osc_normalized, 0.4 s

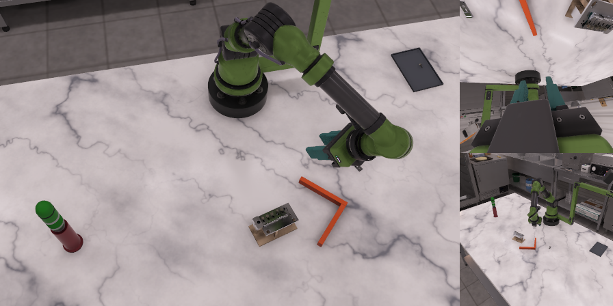R 312 121 179, -52 -37 -77, 58 -82 1, 39. Camera 816 -187 1096, -49 10 -86, 20 98 0

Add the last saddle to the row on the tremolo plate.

[-0.051, 0.143, -0.032, 0.165, -0.381, -0.630, 0.17]
